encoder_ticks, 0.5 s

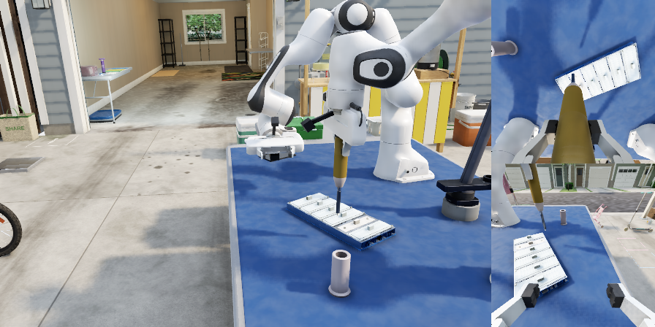R joints -9 23 6 131 80 76 -153, 540 -201 917, 0 97 -25, 100 0 -1, 80. L joints 20 -15 16 145 5 48 36, 413 102 1025, 2 -1 -100, 8 -100 1, 35. Camera 710 1048 1322, -5 -94 -33, -100 6 -3
1945,2309,2119,3541,2955,2918,308,80,2277,1879,2230,3701,2107,2598,2463,35

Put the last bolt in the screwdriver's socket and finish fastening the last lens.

1945,2308,2119,3542,2955,2917,308,80,2280,1864,2228,3775,2116,2545,2452,25
